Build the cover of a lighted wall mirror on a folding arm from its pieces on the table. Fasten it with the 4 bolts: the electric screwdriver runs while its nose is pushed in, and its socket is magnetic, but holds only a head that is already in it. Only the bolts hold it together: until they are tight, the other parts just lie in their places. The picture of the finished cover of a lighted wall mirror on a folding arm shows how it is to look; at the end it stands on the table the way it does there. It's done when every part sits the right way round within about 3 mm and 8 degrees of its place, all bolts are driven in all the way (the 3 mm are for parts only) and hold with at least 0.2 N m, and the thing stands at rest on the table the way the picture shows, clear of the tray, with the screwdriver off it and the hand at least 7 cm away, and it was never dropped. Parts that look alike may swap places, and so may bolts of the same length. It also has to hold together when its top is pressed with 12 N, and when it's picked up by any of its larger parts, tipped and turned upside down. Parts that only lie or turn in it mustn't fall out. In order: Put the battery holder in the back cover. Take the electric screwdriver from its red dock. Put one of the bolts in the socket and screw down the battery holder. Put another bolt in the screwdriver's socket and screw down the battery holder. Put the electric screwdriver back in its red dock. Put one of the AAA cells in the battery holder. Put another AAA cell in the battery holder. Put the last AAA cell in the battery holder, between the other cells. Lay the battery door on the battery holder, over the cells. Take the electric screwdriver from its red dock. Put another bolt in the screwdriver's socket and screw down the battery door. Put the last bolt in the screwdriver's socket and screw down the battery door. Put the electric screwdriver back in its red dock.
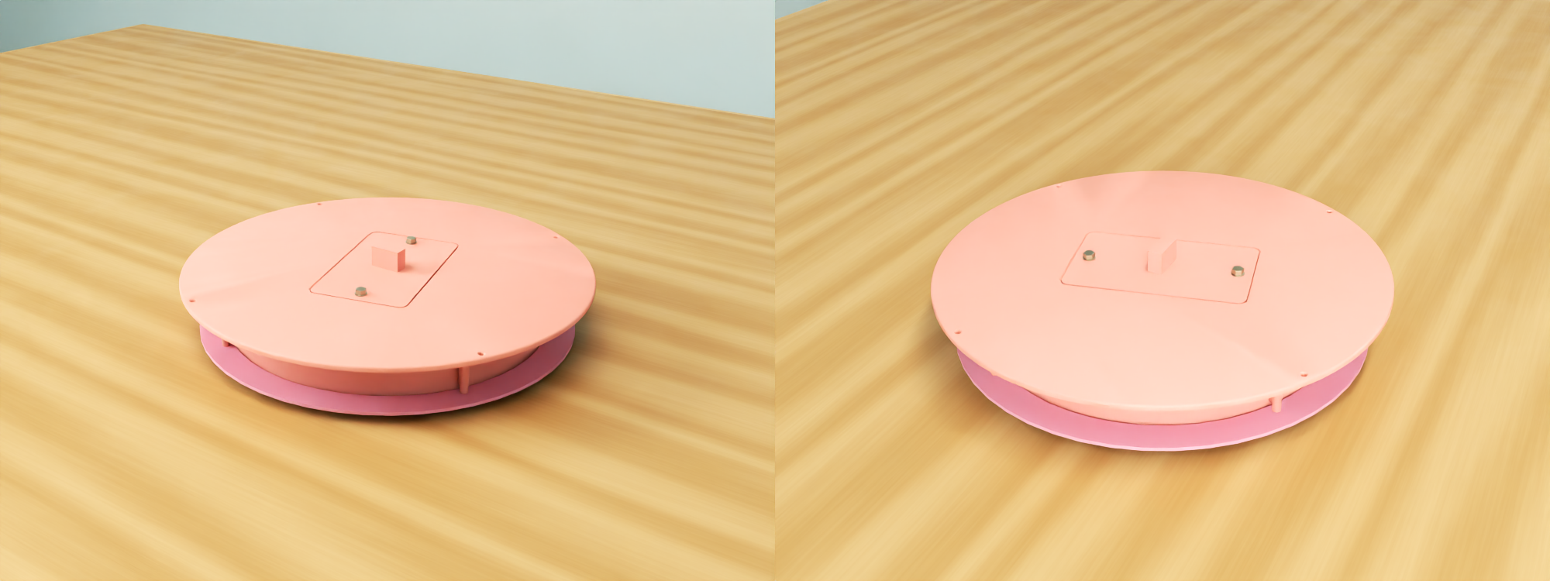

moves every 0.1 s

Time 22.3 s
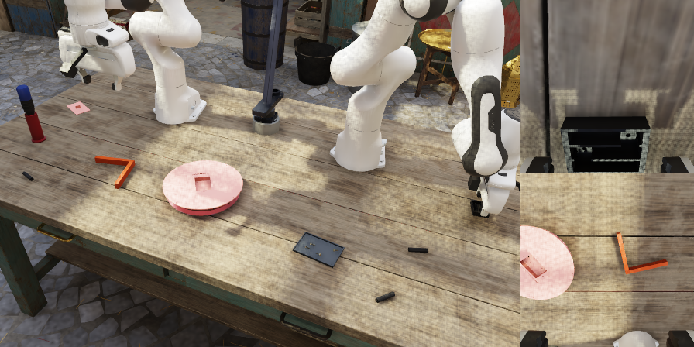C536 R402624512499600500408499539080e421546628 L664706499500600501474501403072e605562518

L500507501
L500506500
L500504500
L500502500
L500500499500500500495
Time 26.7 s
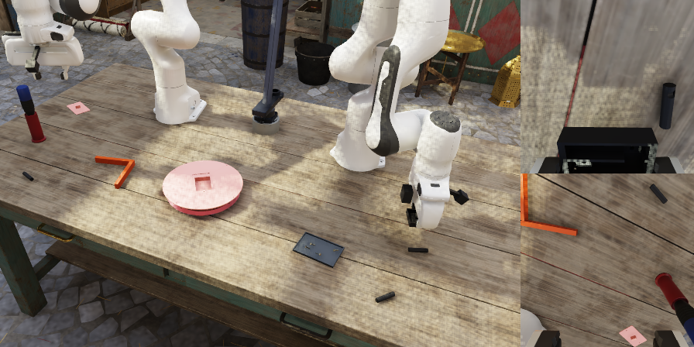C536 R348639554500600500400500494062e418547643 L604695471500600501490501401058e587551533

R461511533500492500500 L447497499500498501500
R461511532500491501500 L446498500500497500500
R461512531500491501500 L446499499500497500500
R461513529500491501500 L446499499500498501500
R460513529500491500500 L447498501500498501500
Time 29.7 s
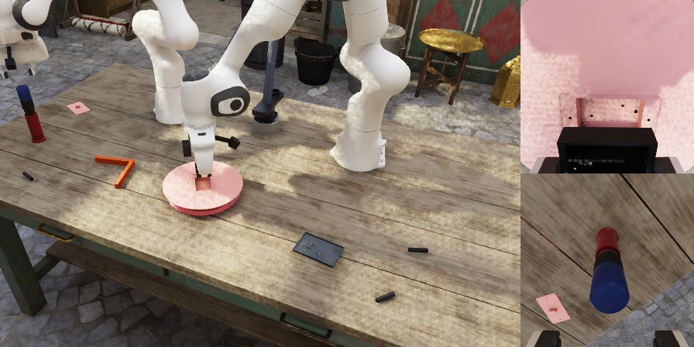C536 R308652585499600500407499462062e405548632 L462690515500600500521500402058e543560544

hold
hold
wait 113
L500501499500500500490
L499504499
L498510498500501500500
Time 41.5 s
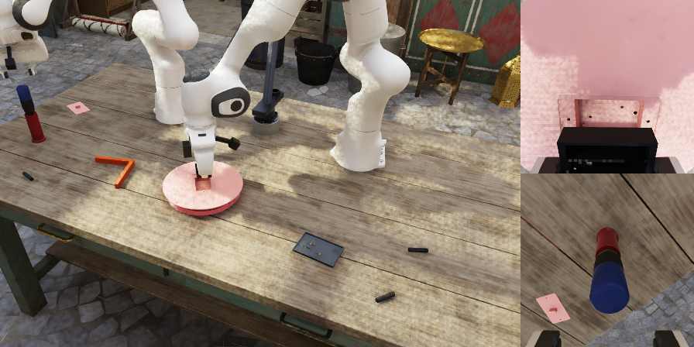C536 R308652585499600500407499462062e405548632 L462690515500600500521500402058e542561544

L498517499501502501500
L498521499501502501500
L499518500
L499513501
L500509501
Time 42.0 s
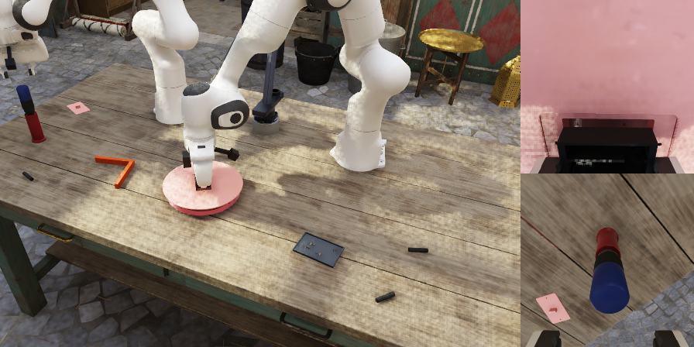C536 R308652585499600500408499462062e405548632 L461699514499600501519501402058e537565541

L500507500
L500506500
L501507500
L501507501
L501507501
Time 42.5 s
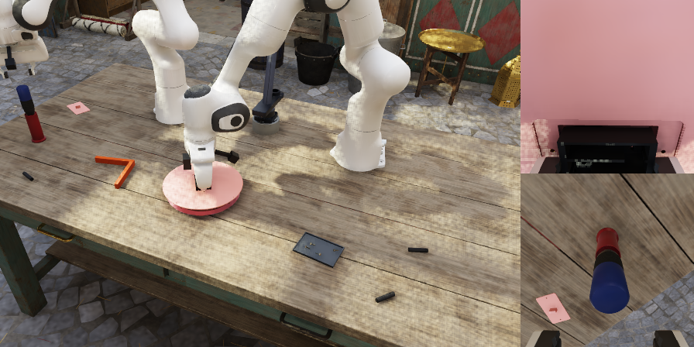C536 R308652585499600500407499462062e405548632 L461700514498600500519501402058e536566540

L501507502
L501507502
hold
L501507502501500499514
L501507502501500499503
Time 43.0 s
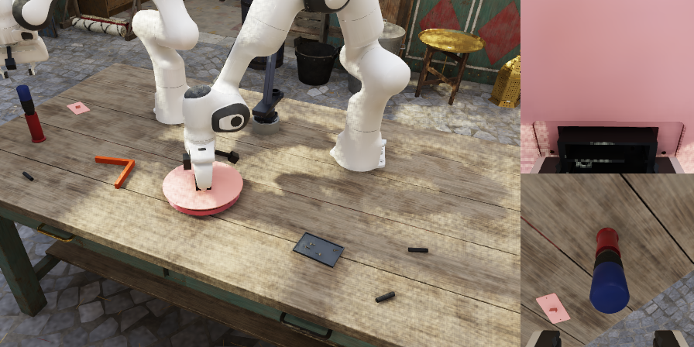C536 R308652585499600500407499462062e405548632 L461701514498600500519501402058e536566540

hold
hold
hold
hold
hold
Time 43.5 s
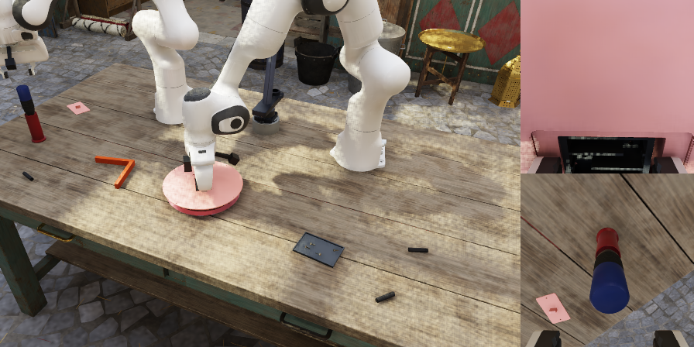C536 R308652585499600500407499462062e405548632 L461702515499600501519501402061e535567540

hold
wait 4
Le503500492
hold
hold
hold
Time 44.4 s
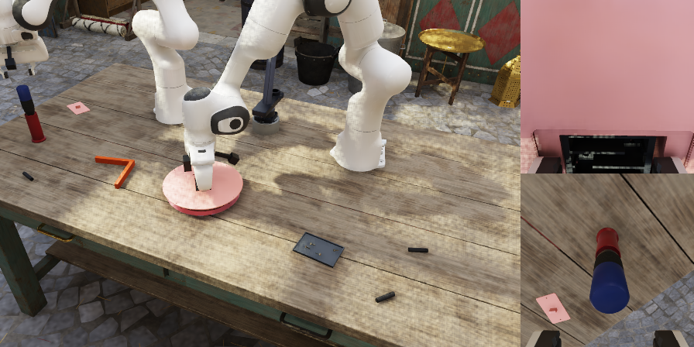C536 R308652585499600500407499462062e405548632 L461702515499600501519501402061e536567538

L500499499
L500494500
L499487500
L500476499
L501470499
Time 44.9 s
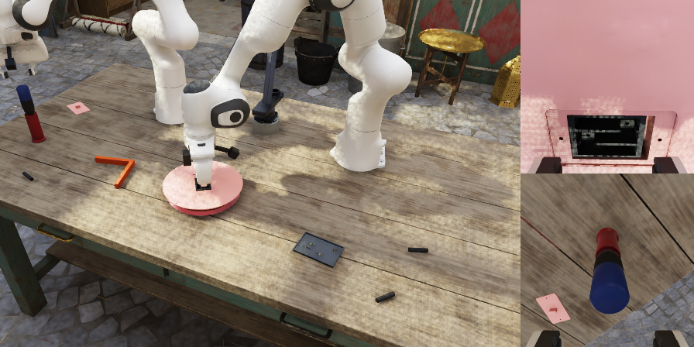C536 R308652585499600500407499462062e405548632 L461695514499600501519501402061e539564539

L499472499
L498482501
L499492500
hold
hold
hold
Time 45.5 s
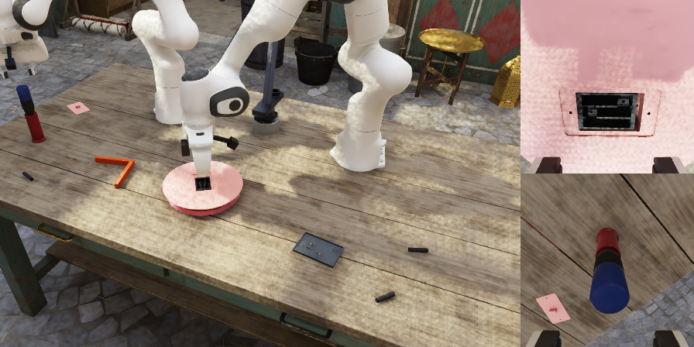C536 R308652585499600500407499462062e405548632 L461689514499600501519501402061e544561542

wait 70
R500501500500500499496
R500506499
R500512498
R499518499500501500507
R498523501
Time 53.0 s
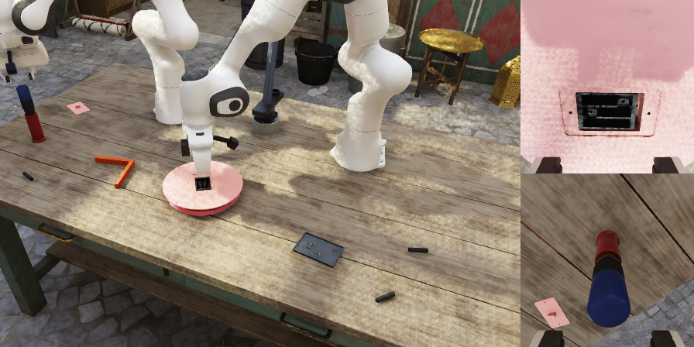C536 R308655585500600500407500462058e403548628 L460689514499600501519501402061e544561542

R499524502
R500522501
R500520501500500500500
R500520501
R500518501
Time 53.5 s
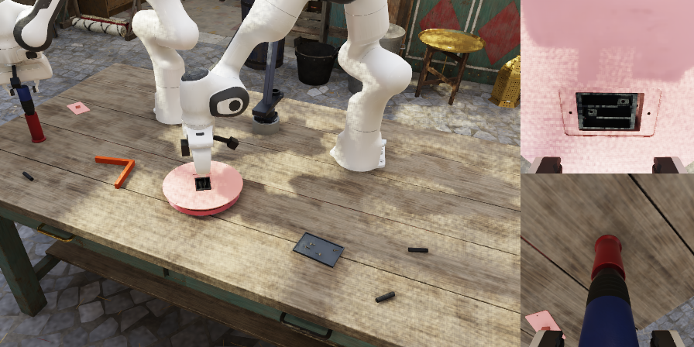C536 R308668585500600500407501463058e398550621 L460689514499600501519501402061e544561542

R501514500
R501508500
hold
hold
R500500500500500500460
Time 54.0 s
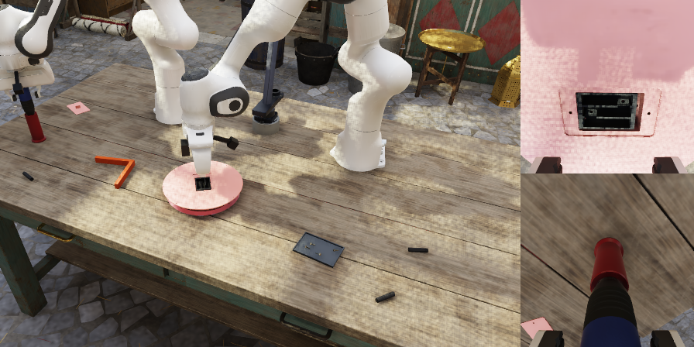C536 R308672586500600500407500463058e397551618 L460689514499600501519501402061e544561542

R500500500500500500460
R500500500500500500460
R500500500500500500460
R501500500500500500490
R501500500500500500490
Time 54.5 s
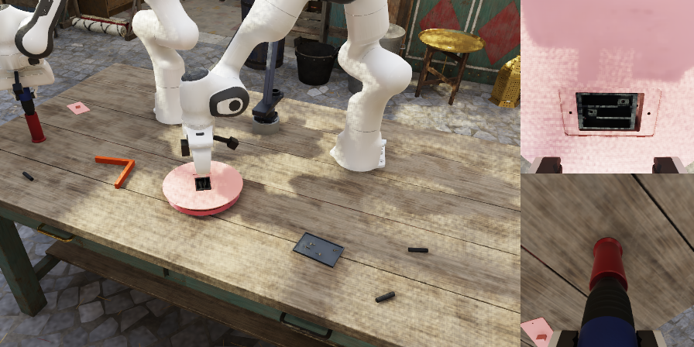C536 R308672586500600500407500463038e397551618 L460689514499600501519501402061e544561542

R501500500500500499490
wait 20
R501497500 L503500499500499500460
R500492499 L508500495500497500500
R500484498 L516501488500493500500
R500476499500500500500 L526502481500488500500
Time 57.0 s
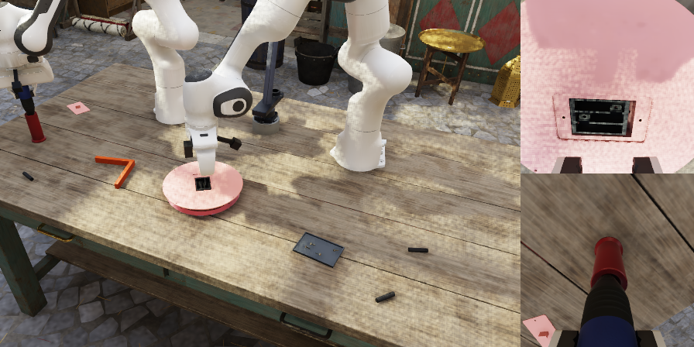C536 R308669585501600500407501463037e398550620 L464689512499600501524501403026e545560541

R499467500 L535502476500484500500
R498458500 L540500471500482500500
R497453499 L542500469500481499500
R499451499 L541501470500481499500
R504457497500499500500 L541502471500481499500
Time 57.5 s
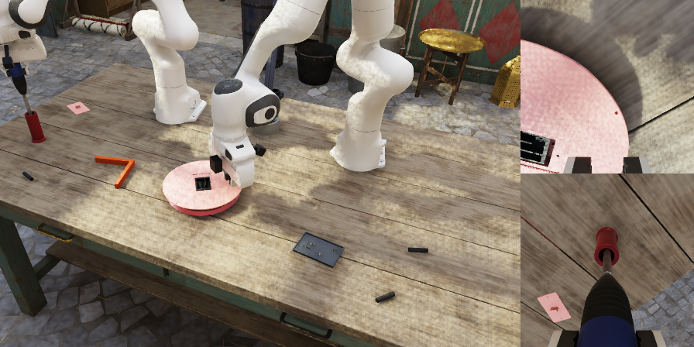C536 R307648585500600500407500463037e405547632 L484689498499600501554501416021e553556540

R510465494500498500500 L541503471500481500500
R522477488500497500500 L541503472500481500500
R536488481500495500500 L541502471500481499500
R546496477500493500500 L540501470500481499500
R549498477500492499500 L539502471500481499500
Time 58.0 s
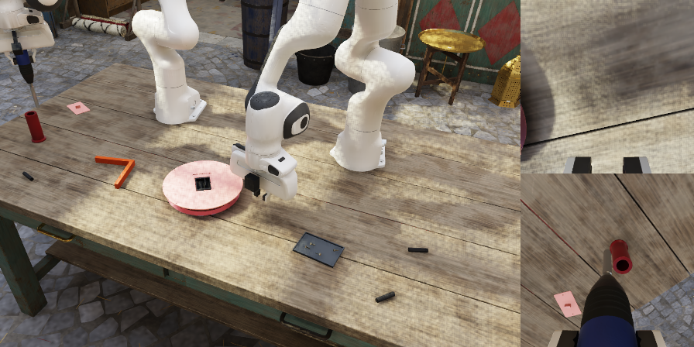C536 R322638578500600501410500456037e414547644 L506690482499600500580501440021e560554538

R548498478500492499500 L538501471500481499500
R548499476500492499500 L539500471500481499500
R548500474500493499500 L540500471500481500500
R547498473500493499500 L542502471500481500500
R545497472500493500500 L542503473500482499500
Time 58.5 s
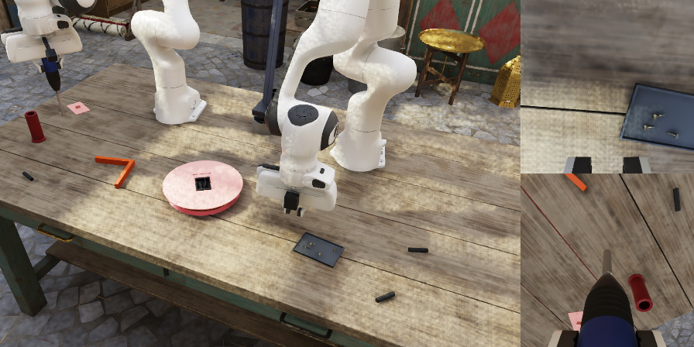C536 R347637565500600501417501445037e421548652 L528691467499600501596501472021e564554533

R543496469499492500500 L539502475499483499500
R543498468499492499500 L530501479499486499500
R542499467500493499500 L520501485500491500500
R543499469500493499500 L509501491500495500500
R545498472499492499500 L504501496
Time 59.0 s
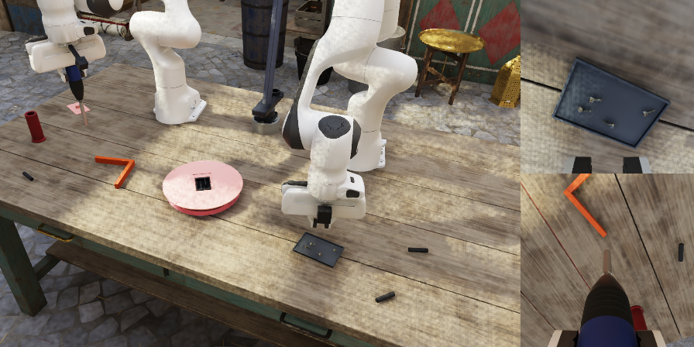C536 R370637549500600501425501434037e421548651 L542692458500600500600500493021e567555530

R546497475499492499500
R547499479499493500500
R548499482500492500500
R550498484500492499500
R551498485500493499500
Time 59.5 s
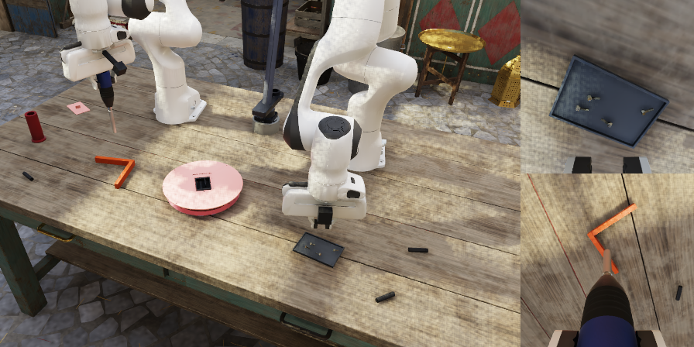C536 R396636539500600501435500424037e421548650 L542692457500600500600500494021e566555529

R552498485499493499500
R552498484499492499500
R551498483500492499500
R550499482500493499500
R549500480499493499500
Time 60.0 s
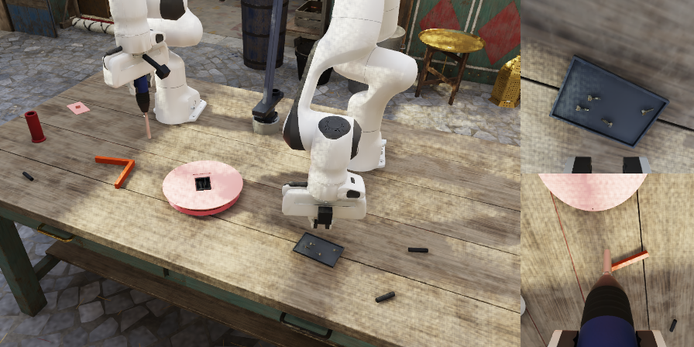C536 R423636531500600501446501416037e421547645 L542692457500600500600500494021e566555530

R549500479499492499500
R550500478500492500500
R549500477500493500500
R545501478500494499500
R536500482499495499500
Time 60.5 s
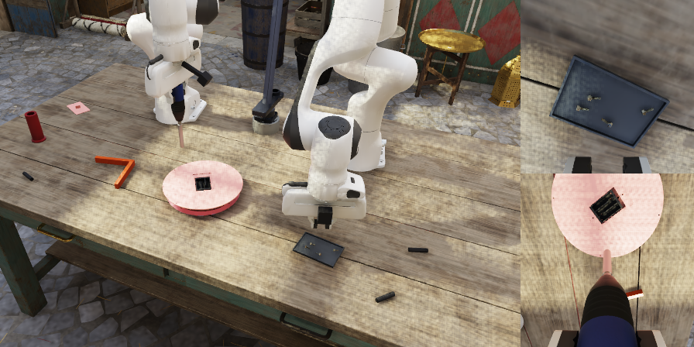C536 R446637521500600500456500410037e424546630 L542692457500600500600500494021e566555530

R524500487499496499500
R512500492
R504500497
hold
hold
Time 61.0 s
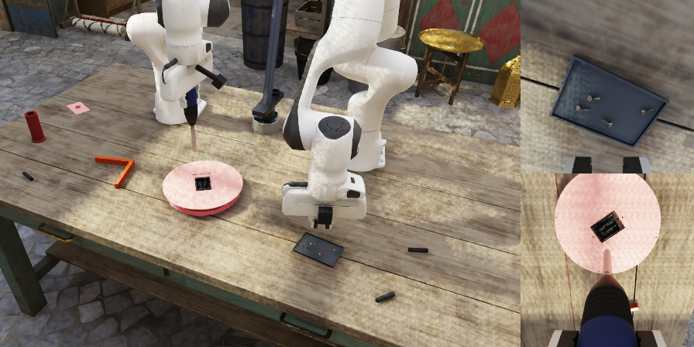C536 R456637516501600500460500408037e425547626 L542692457500600500600500494021e566555530

hold
hold
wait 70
L499501500500498500489
L499503500500493500500
L499504500500485500500
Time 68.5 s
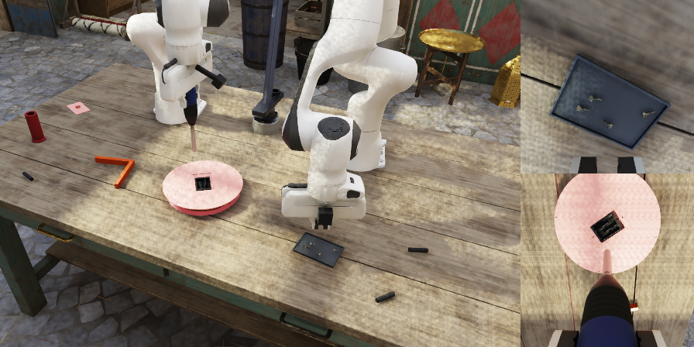C536 R455637516501600500460500408037e425547626 L542693457500600500600500501009e566556529

L499504501500476500500
L499504502500469500500
L499505501500465500500
L499506501500463500500
L498506502500463499500
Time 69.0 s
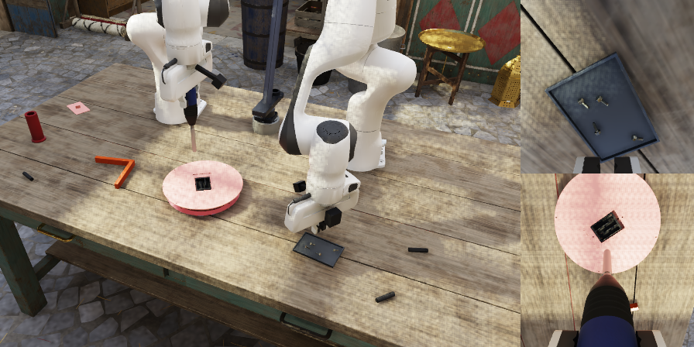C536 R455637516501600500460500408037e425547626 L541695458500600500581500559009e562557529

L498505502500463499500
L499505502500463500500e487503502
L500507502500465500500
L499512502500470500500
L499516501500479500500
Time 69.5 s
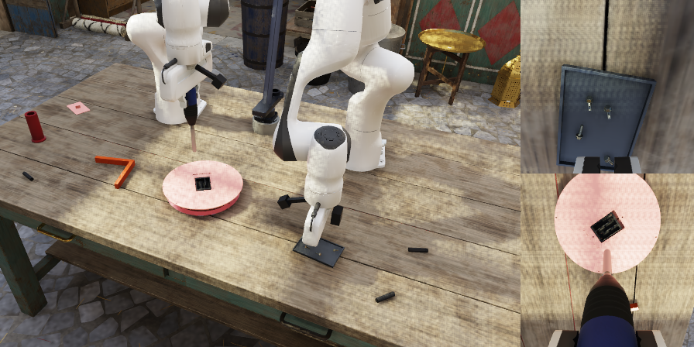C536 R455637516501600500460500408037e425547626 L540699459501600500534499594009e556559528

L499517500500490500500
L501513500500497500500
L501506500
hold
hold
L500500500
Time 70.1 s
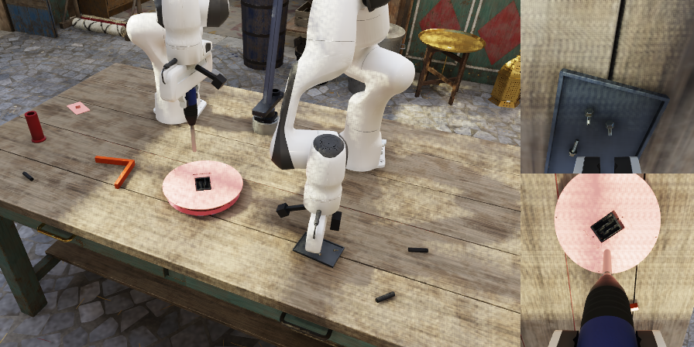C536 R455637516501600500460500408037e424547626 L540704459500600501525499597009e553563525

hold
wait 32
L500503501500499500500
L500507502
L500511502499498500500
L500511501
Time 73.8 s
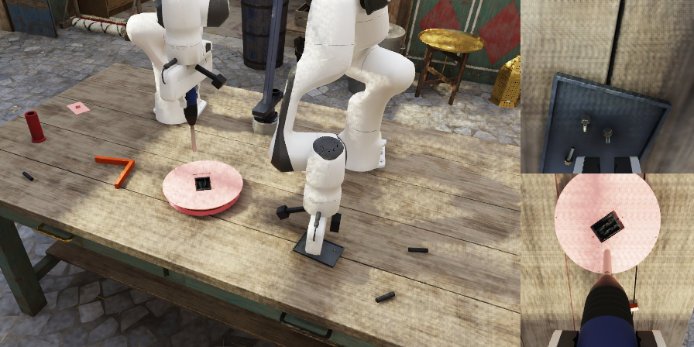C536 R455637516501600500460500408037e424547626 L540706459500600500524500597009e552564524

L501510500
L500507500
L500504500
L500502500
L500501500
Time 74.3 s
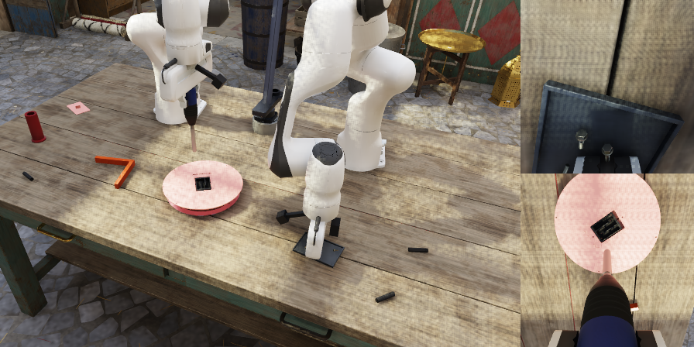C536 R455637516501600500460500408037e424547626 L540710460500600500523500597009e550566521

L500501500500500500497
hold
hold
L500500500500499500497
hold
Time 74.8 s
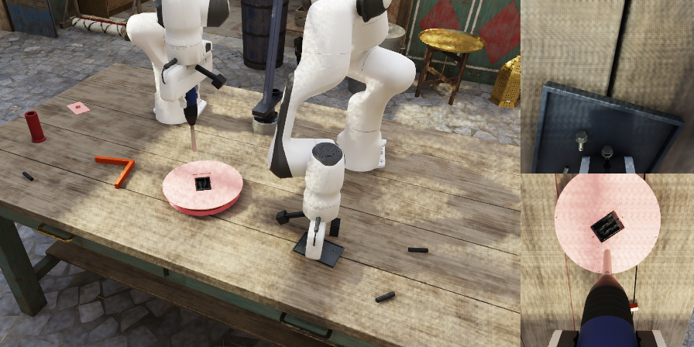C536 R455637516501600500460500408037e425547626 L540710460500600500523500597002e550566521

hold
L500500500500501500509
hold
hold
hold
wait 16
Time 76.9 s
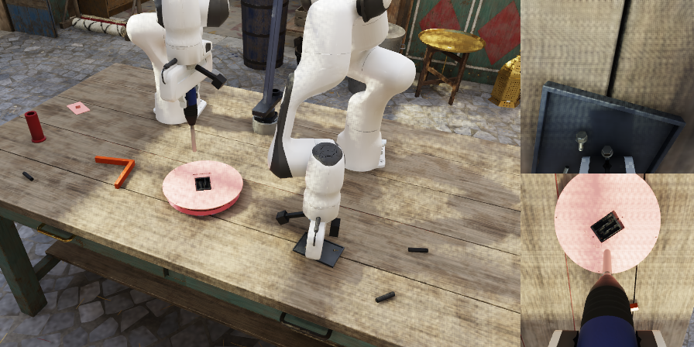C536 R455637516501600500460500408037e425547626 L540710460500600500523500597003e550566521

R503499498 L500497500
R507499496 L500492501
R515499493 L497484503501500503500
R525498489 L493475507503501508500
R535497485500499501500 L487472513506501516500
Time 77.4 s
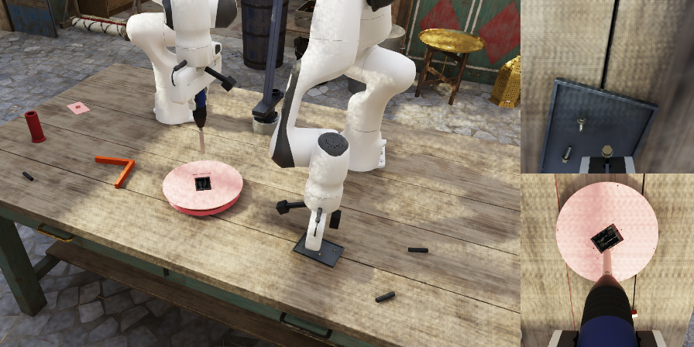C536 R464637513501600500460500408037e426547622 L538702462492600502524500597003e555562525

R542497483 L481477522510502525500
R546499481 L477484527512503532500
R547499478 L474488528513504535500
R544500478 L472489527513504536500
R539500481499499500500 L472488528513504536500
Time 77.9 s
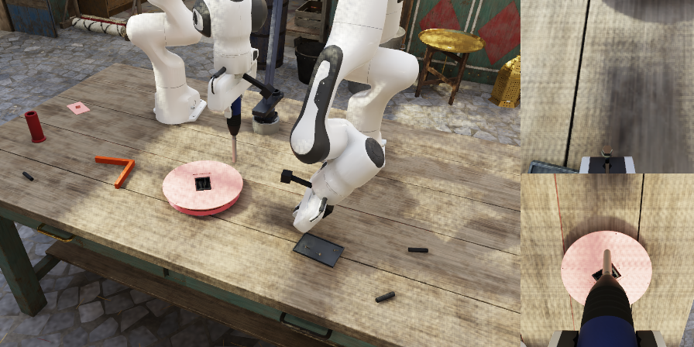C536 R487636502500600500461500408037e431552605 L525695476441577522531497595003e568556526

R531501486 L472487528513503536500
R522500491 L473486528513503536500
R513500495 L473486528512503535500
L472488529512503534500e497522468
R501499499 L472491527510503529500
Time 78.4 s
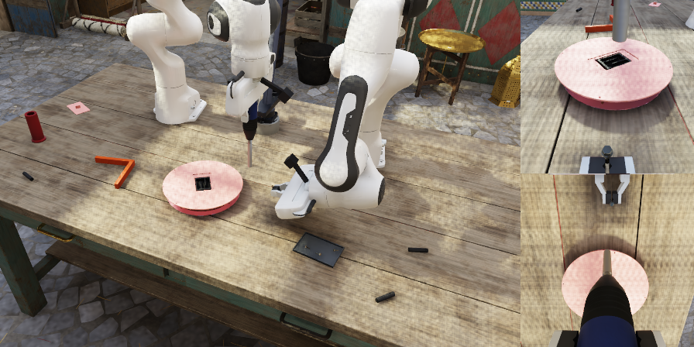C536 R496637499500600499461499408037e434556598 L510688491411524538538499592003e570563515

R500499500 L473494522507502520500
L474495517504501511500
R500499500 L473496515503500506500
L476497512
L481499509
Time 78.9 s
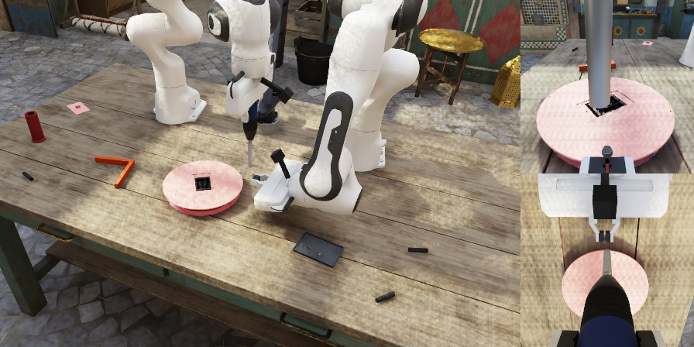C536 R496637499500600499461499408037e434556598 L497686499408508539540499592003e566568510

L488500505
L495501503500500500500
L499501501
hold
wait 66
R500500500
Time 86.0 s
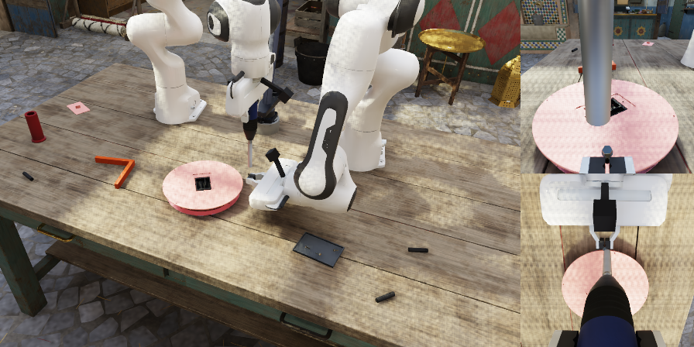C536 R496637499500600499461499408037e434556598 L495686500408508540540499592003e565568510

R499503501
R498506503
R498509504
R499511503
R499511502
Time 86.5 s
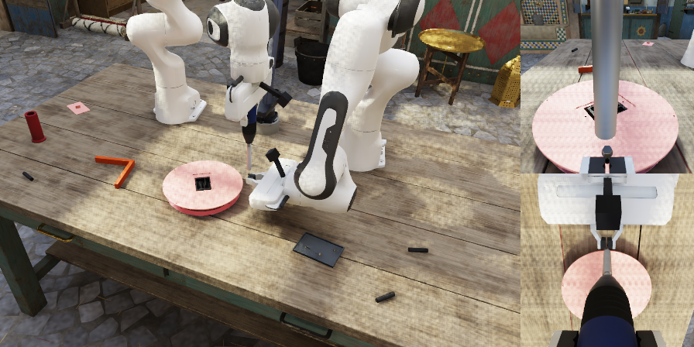C536 R495641500500600499461499408037e434555598 L495686500408508540540499592003e565568510

R500507501
R500504501 L500499500
R500503500
R500503500
R500503500
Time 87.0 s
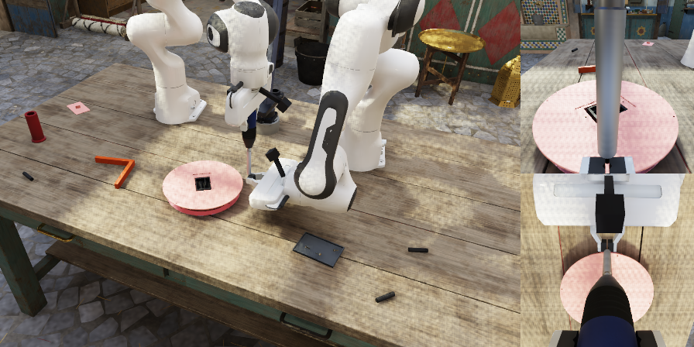C536 R495644500500600499461499408037e434556597 L495686500408508540540499592003e565568510

R500503500
R500504500
R500505500
R500504500
R500504500
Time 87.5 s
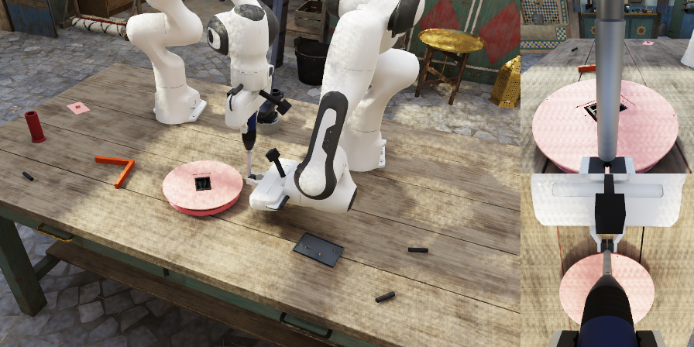C536 R495645500500600499461499408037e434556597 L495686500408508539540499592003e565568510

hold
R500500501
R500498501
hold
hold
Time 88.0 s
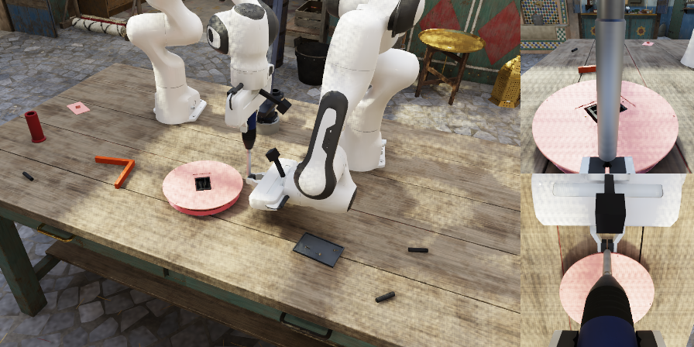C536 R495645500500600499461499408037e434556597 L495686500409508540540500592002e565568510

hold
hold
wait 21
L500500500500500501514
L500500500500500501512
L500500500500500500500
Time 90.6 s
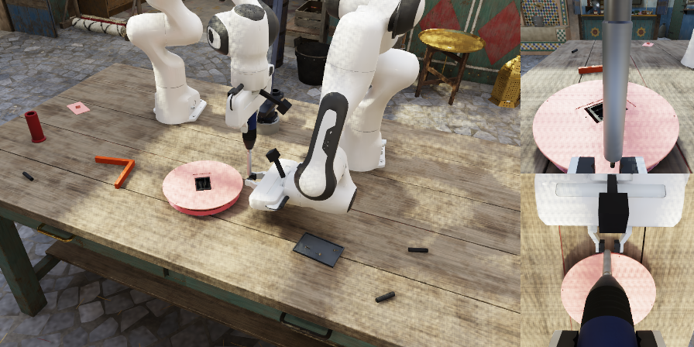C536 R495645501500600500462500408037e434556597 L495686500408507540540500592014e565569510

hold
R500499499
hold
hold
hold
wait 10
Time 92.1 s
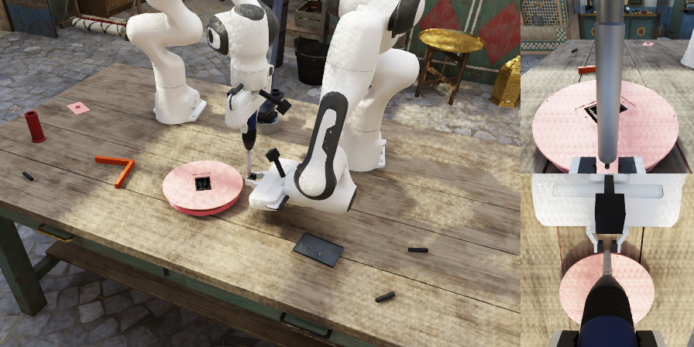C536 R495645500500600499461499408037e434556597 L495686500408507540540500592014e565568510

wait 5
R498499501
R493498503
R487499506
R479502509
R472506512 L499500500500500499497
